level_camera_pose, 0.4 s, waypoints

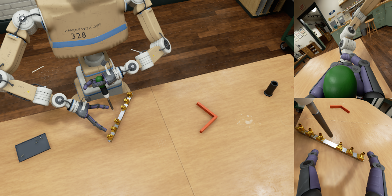R -200 1063 649, 85 53 -7, 3 -18 -98, 126, tips 0 -75 146, 0 74 147. L -276 903 710, -89 12 -45, -36 43 83, 0, tips 0 4 140, 0 19 67. Base. Camera 1131, 1 81 59, 100 -1 0
R450766412585553493503482402126t500500500i500500500 L431726427411512455464543583000t500500500i500500500 B500500500

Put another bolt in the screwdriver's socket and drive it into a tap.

R454770415584547473469500405126 L443723407415502447448510585000t500493498i498470454 B500499500
